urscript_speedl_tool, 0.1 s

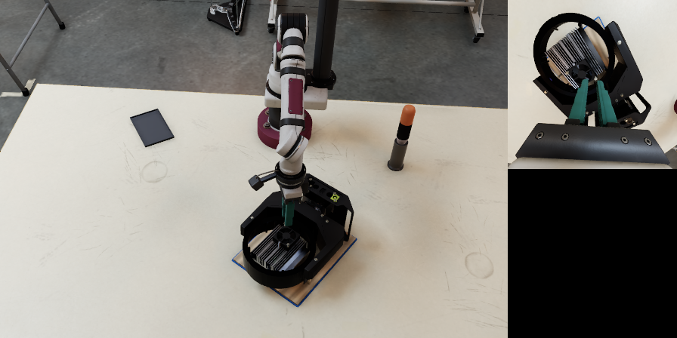R 75 1117 877, -1 100 0, -20 0 98, 16. Camera 1267, 0 73 68, 100 0 0

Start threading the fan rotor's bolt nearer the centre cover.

speedl(in_tool([-0.011, 0.017, 0.012, 0.00, 0.03, -1.59]), a=5)
rq_move(204)
